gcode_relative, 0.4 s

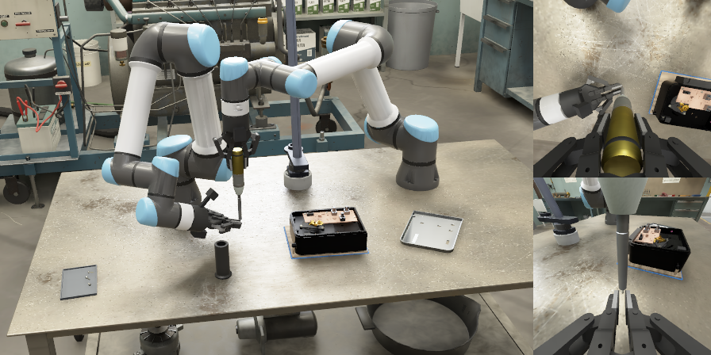R 374 -263 73, -31 87 -39, 94 34 -1, 8. L 365 -240 268, 0 -1 -100, -13 99 -1, 36. Camera 2127 -376 1045, -90 11 -43, 14 99 -3

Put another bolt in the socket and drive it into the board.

T1 G91 G1 X4.8 Y-17.7 Z5.5 A0.0 B0.0 C0.0 S9.0
T2 G91 G1 X-2.3 Y32.4 Z28.0 A0.0 B0.0 C0.0 S27.3
